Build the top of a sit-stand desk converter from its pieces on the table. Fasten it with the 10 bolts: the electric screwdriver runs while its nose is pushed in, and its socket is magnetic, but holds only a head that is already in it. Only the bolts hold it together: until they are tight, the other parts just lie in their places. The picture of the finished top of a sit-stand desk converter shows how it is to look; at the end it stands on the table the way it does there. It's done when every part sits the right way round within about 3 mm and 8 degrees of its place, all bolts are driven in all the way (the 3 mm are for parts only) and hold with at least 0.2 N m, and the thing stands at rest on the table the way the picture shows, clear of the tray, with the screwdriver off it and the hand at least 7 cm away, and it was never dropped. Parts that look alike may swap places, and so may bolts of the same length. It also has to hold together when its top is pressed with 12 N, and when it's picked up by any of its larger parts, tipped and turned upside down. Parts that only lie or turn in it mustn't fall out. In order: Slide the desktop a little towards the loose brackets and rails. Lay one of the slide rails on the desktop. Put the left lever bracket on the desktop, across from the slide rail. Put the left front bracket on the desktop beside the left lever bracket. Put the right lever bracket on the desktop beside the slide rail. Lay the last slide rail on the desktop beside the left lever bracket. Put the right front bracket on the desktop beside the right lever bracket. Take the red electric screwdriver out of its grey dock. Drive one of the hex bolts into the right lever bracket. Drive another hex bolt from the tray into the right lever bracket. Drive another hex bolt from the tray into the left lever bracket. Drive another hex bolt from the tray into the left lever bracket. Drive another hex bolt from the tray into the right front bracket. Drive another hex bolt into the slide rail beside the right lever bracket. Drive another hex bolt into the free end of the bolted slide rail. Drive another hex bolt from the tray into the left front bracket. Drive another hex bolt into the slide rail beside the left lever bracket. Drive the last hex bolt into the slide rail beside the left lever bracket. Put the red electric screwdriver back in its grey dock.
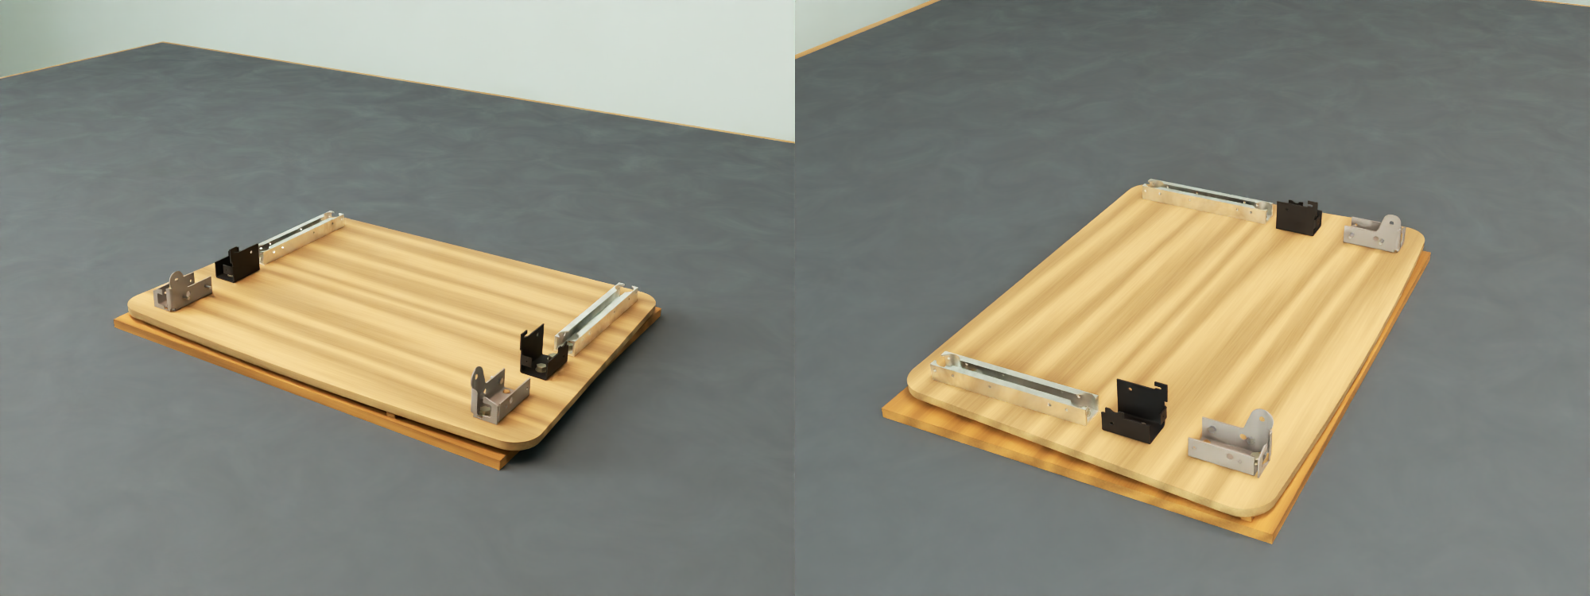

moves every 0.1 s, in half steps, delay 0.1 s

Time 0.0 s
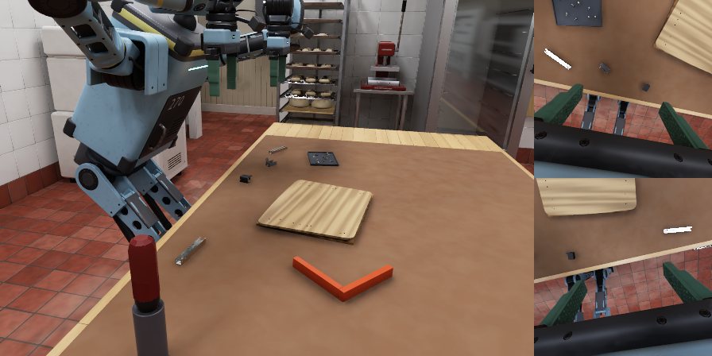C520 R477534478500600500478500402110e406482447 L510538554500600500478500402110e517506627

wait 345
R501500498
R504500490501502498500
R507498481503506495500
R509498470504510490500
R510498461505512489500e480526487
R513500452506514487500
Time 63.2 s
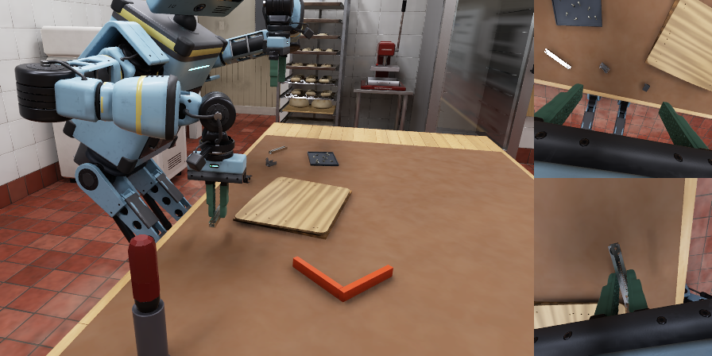C520 R478592443498600500400498509013e401529435 L510538554500600500478500402110e517506627

R568498570500462500500
R569498568500464500500e581546510
R571498567501464498500
R569498568501462498500
R568498570500462500500
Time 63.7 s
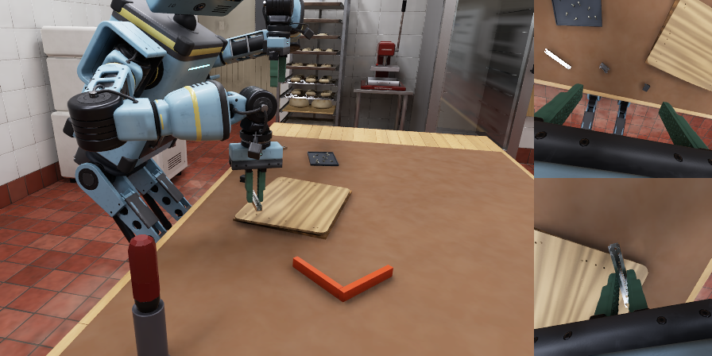C520 R497592462499600501404499473013e422542437 L510538554500600500478500402110e517506627

R567498571500464500500
R568500572499464497500
R568500572499462497500
R567498571500462500500e582508543
R565496570500464500500
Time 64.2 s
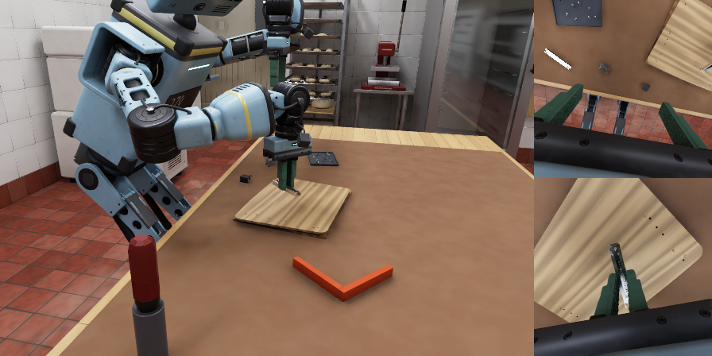C520 R516592481499600500419499441013e446550447 L510538554500600500478500402110e517506627

R567494571501464498500
R568494572501462498500
R567498571499462497500
R563502569499464497500
R557508561498468499500
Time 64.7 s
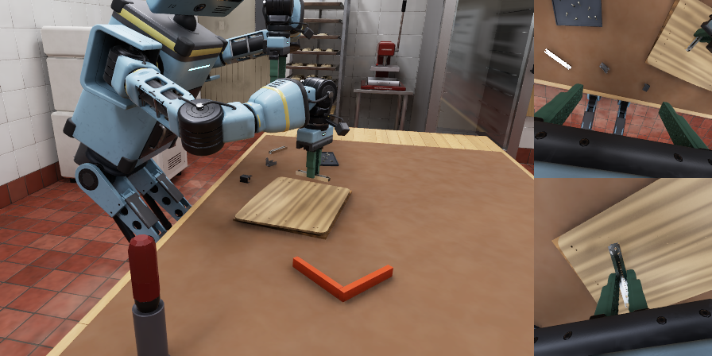C520 R536591503500600500448500415013e470550466 L510538554500600500478500402110e517506627

R549514551500474500500
R536524536501482498500
R524534522499488497500e515504526
R512536512
R504530505
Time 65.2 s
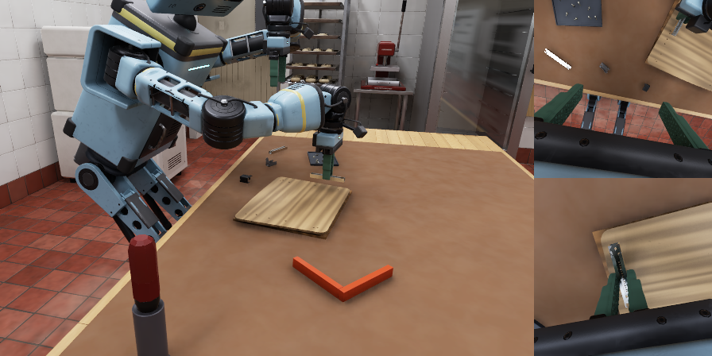C520 R545598512500600499462499407013e477550476 L510538554500600500478500402110e517506627

R500522500
R500510500
hold
hold
hold
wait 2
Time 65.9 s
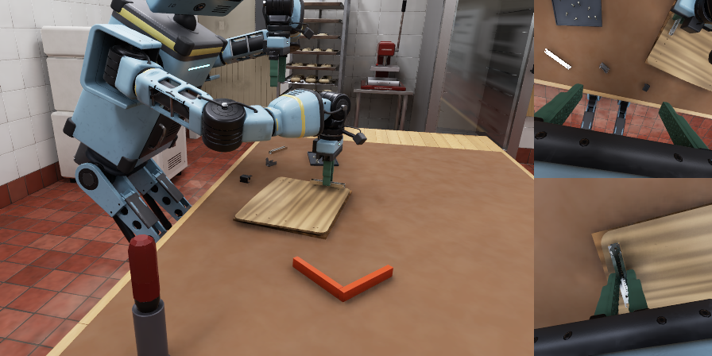C520 R545601512500600500462500408013e477552476 L510538554500600500478500402110e517506627

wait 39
R501502498502498501500
R499504497
R498506499
R498506499
R498506499
hold
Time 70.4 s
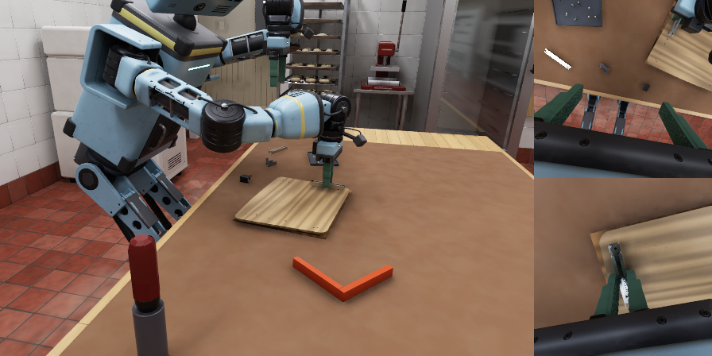C520 R545602512500600500463500407013e477553476 L510538554500600500478500402110e517506627

R500502500
R500504500
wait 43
R500502500500500500510
hold
hold
hold
hold
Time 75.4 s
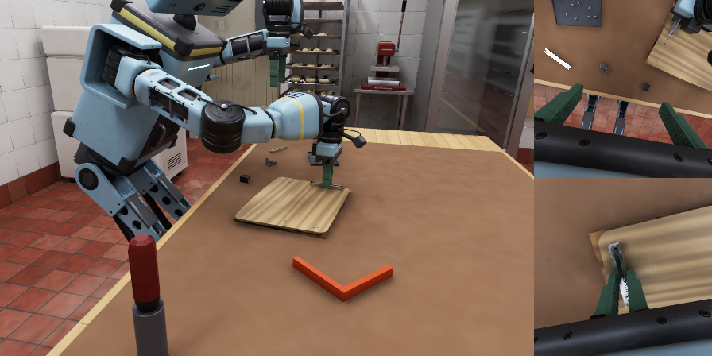C520 R545602512500600500463500407013e476553476 L510538554500600500478500402110e517506627

hold
hold
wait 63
R500498500
R500494500
R500484500
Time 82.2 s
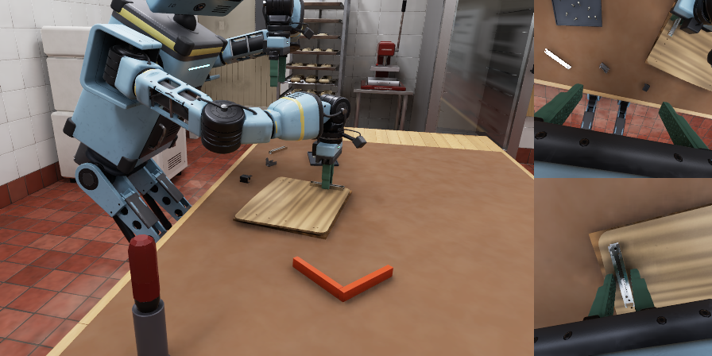C520 R545602512500600500463500407023e476553476 L510538554500600500478500402110e517506627

R497472501
R497462501
R500454500
R502454501
R502462501
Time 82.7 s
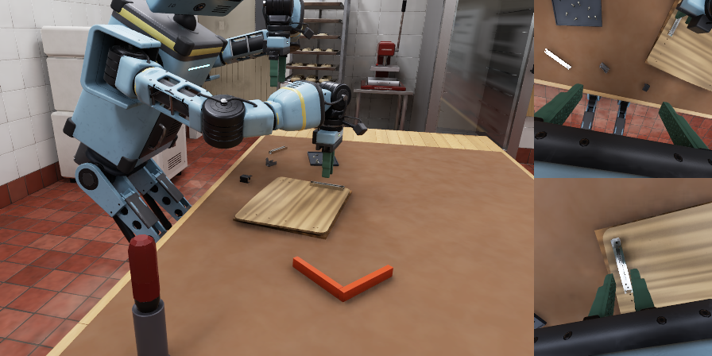C520 R545593512500600500463500407023e477550475 L510538554500600500478500402110e517506627

R500476500
R500488500
hold
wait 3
B500499500
B500496500
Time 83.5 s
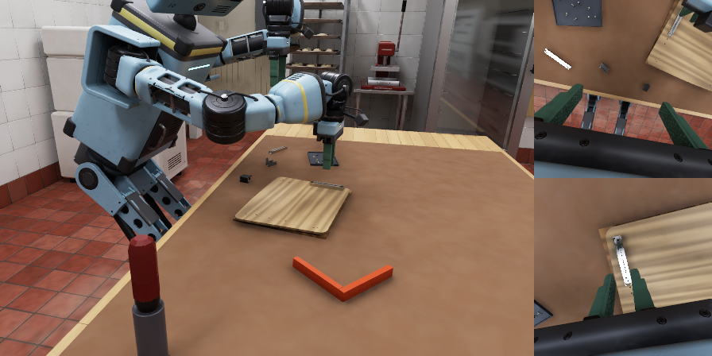C520 R545588512500600500463500407023e478547475 L510538554500600500478500402110e517506627

B500491500
B500486500
B500482500
R499500497 B500479500
B500475500
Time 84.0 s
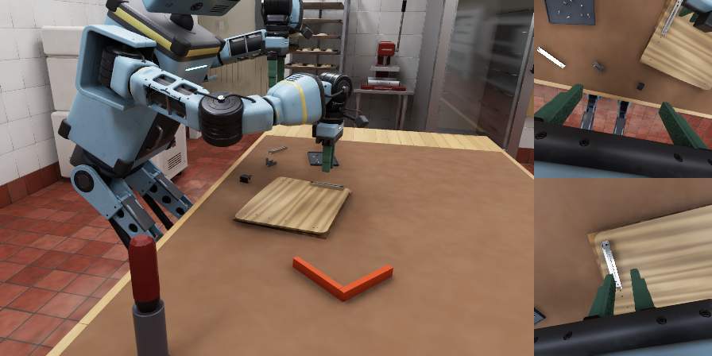C520 R543588504500600500463500407023e476547467 L508538546500600500478500402110e516506619

B500472500
B500469500
B500467500
B500465500
B500464500
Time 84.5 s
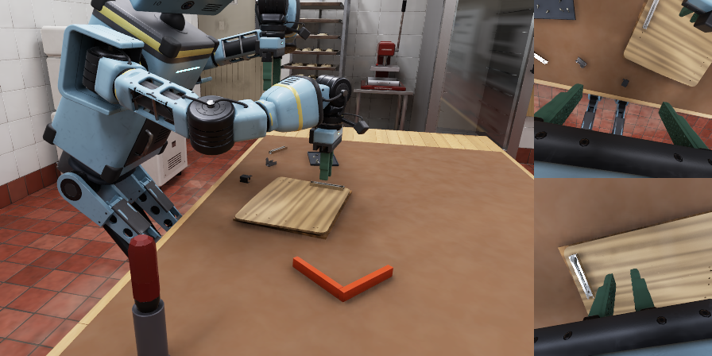C520 R539588489500600500463500407023e473547454 L505538531500600500478500402110e513506606

B500463500
B500463500
B500463500
B500464499
B500465499
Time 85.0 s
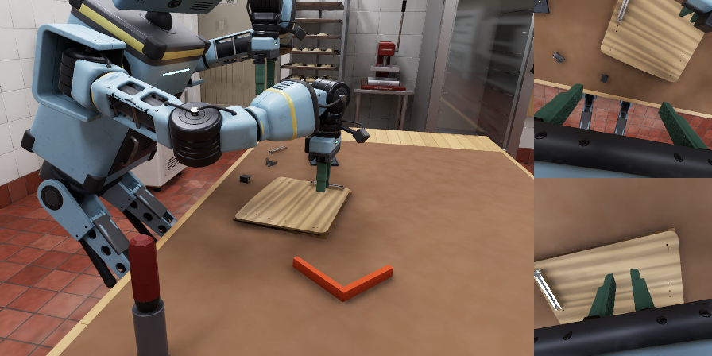C520 R535588469500600500463500407023e469547434 L500538511500600500478500402110e508506586

B500467500
B500469500
B500472500
B500475500
B500479500
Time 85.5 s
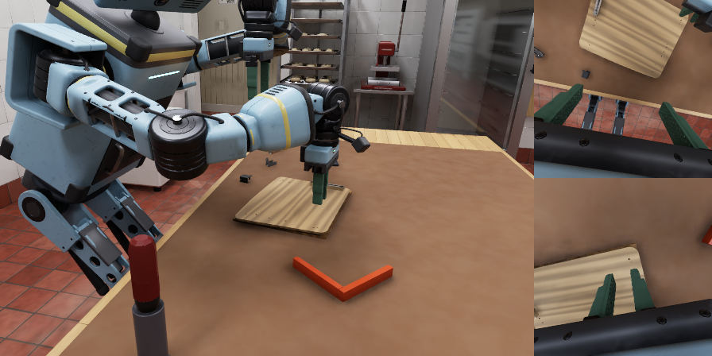C520 R531588452500600500462500407023e465547417 L496538494500600500478500402110e505506569

B500483500
B500487500
B500491500
hold
hold
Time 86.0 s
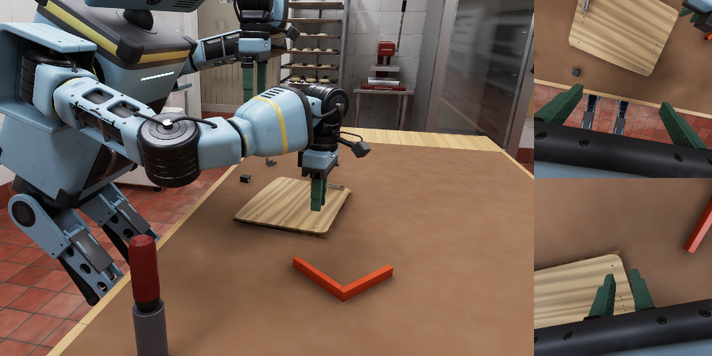C520 R529588444500600501462500407023e463547408 L495538486500600500478500402110e503506560

hold
hold
hold
hold
hold
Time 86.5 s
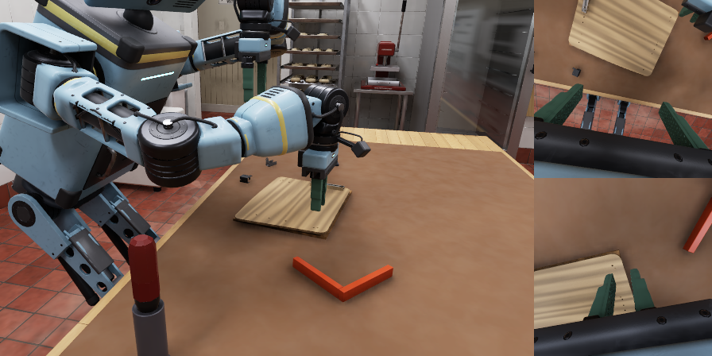C520 R529588445500600500462500407023e463547408 L495538487500600500478500402110e503506560

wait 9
L497500498499498502500
L491502495497496505500
L486502492495492509500
L482502491491490511500e502502508
L477502488488488516500
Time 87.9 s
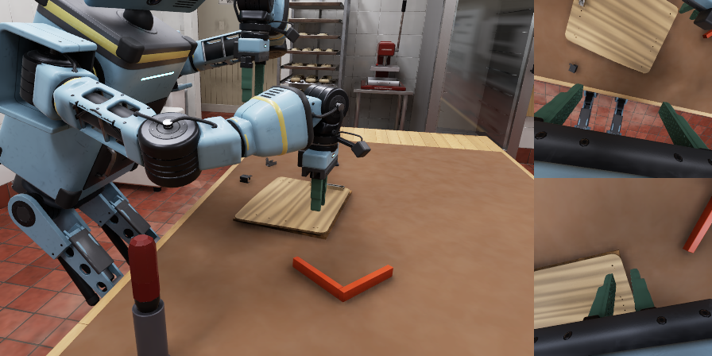C520 R529588445500600500462500407023e463547408 L493538486497600498481497402110e503507560

L472500485489484519500e503506511
L465498484488480523500
L462494481488478528500e504508512
Re499494502 L459490479487476532500
L454486479487472537500e504510516
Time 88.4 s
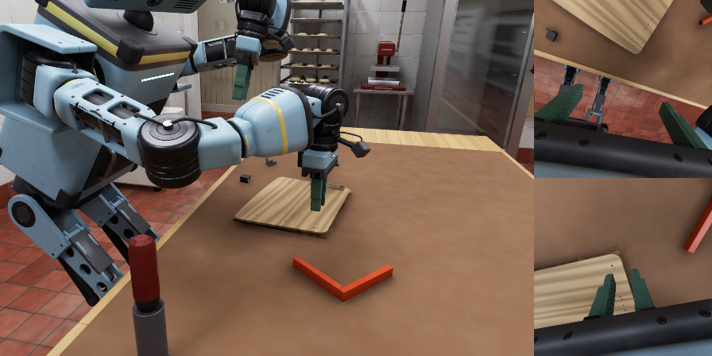C520 R529588445500600500462500407023e463547408 L485538482479597485499484401110e504509563

Re501508498 L451484477488468542500
L449468476489466545500e504508521
L450466479492464551500
L453450478494462555500e503510523
Re503510499 L454450479499460563500
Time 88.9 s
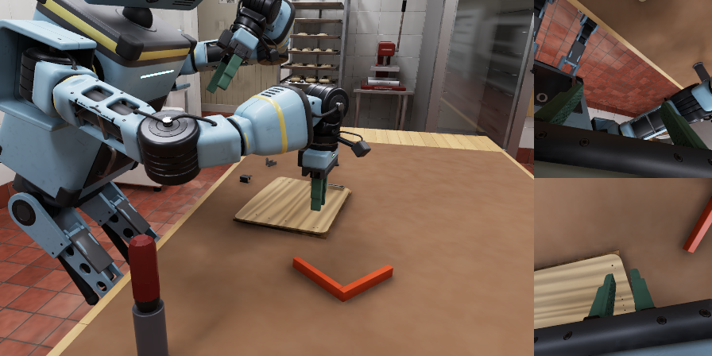C520 R530588445500600500462500407023e463546408 L471531475451580464537482409110e505513567

L459436479502460569500e504518524
L468432483506460574500
L477418484510460576500e502512527
L489418487514462584500
L504414486517464590500e502524527
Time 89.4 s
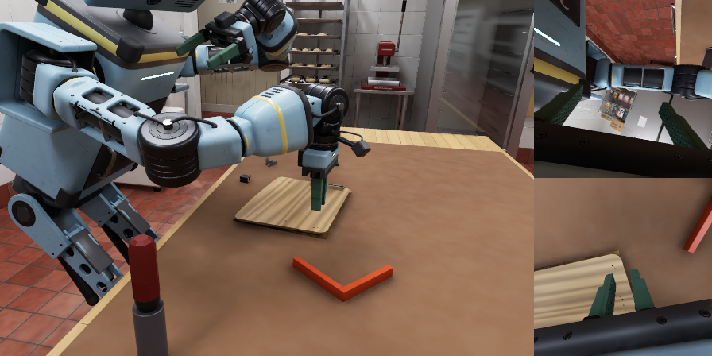C520 R529588445500600500462500407023e463548408 L461511470428536441569528433110e506519575

L518414490520468594500
L532418494522470598500
L547424496523472603500
L563434496526476607500
L575446499526482610500
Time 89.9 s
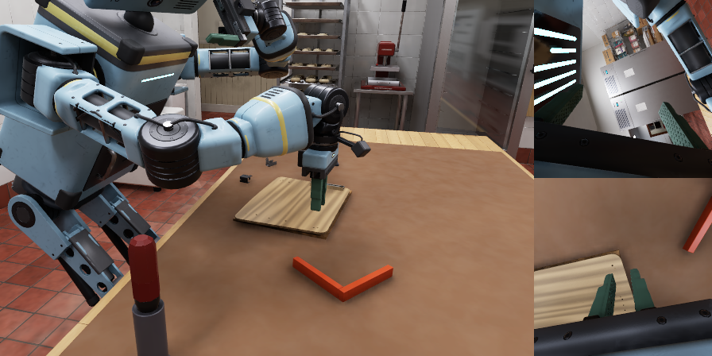C520 R529588445500600500462500407023e463548408 L469489467439486422526589464110e506525583

L585458503527484613500
L593476505526486614500
L598496508523488615500
L600516509523490615500
L596534512522490614500
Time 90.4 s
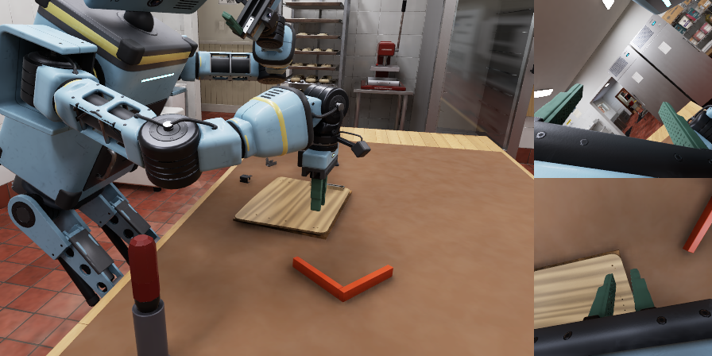C520 R529588445500600500462500407023e463548408 L491481468478463410440578483110e505530590

L590552518519488615500e489522529
L582570522519488615500
L573584526517486614500e488518530
L561598530517484611500e491520527
L546604535514480607500e489516529
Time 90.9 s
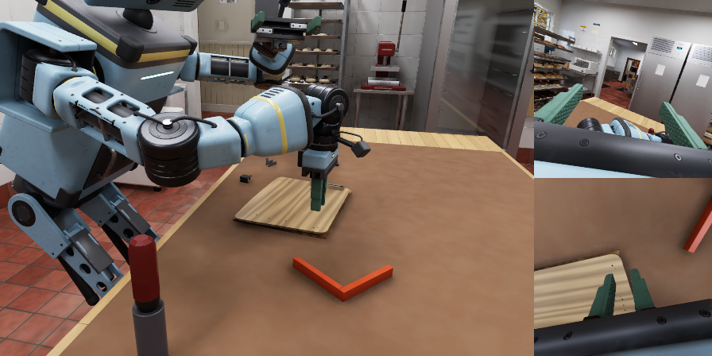C520 R529588445500600500462500407023e463547408 L517500474525487404406475478110e501537600

L532610540515478603500
L516612547517476599500e489512526
L500614549518474593500
L488608554518472589500
L478602559520472582500
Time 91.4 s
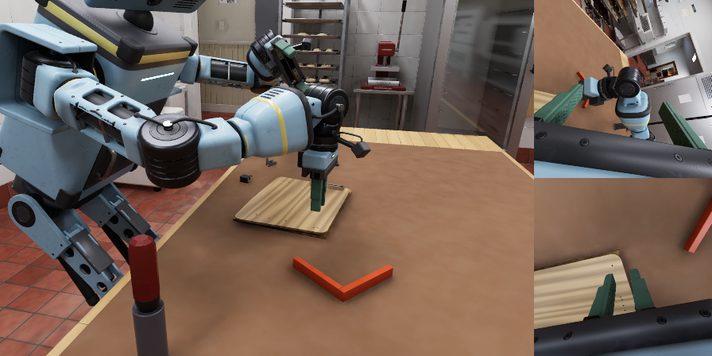C520 R529588445500600500462500407023e463548408 L522528486538529412463418457110e499541606

L469598563523470577500
L461590563524470571500
L456582564526470565500
L451570564526470558500
L450560566526472553500
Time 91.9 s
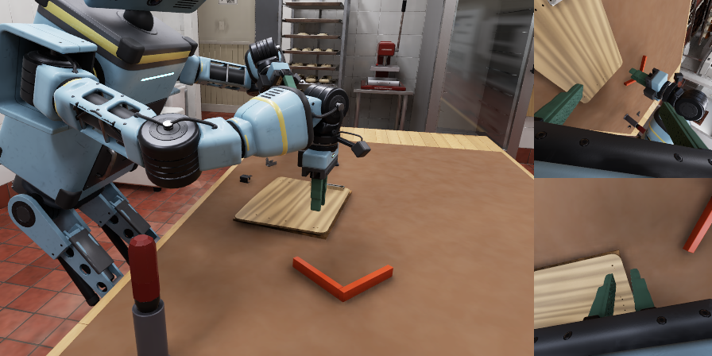C520 R530588445500600500462500407023e463548408 L513554503525569432537428441110e495543612

L451552564527474547500
L454544561527476540500e491506511
L454536556525478536500
L458530554523480531500
L463524550524482526500e493506507
